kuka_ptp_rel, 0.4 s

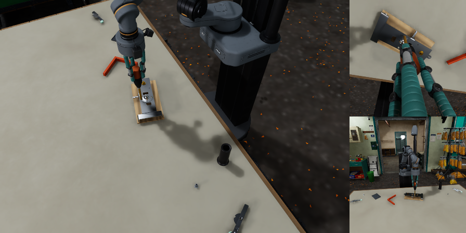R joints 19 -41 21 102 -19 67 -56, 532 79 201, 0 -1 -100, 86 -50 0, 36. Torso joints 721. Base. Camera 743 882 1025, -25 -53 -81, -90 45 -2

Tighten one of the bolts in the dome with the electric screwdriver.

PTP_REL {A1 -0.06, A2 0.03, A3 0.16, A4 -0.07, A5 0.03, A6 -0.11, A7 0.07}
GRIP(24.2)
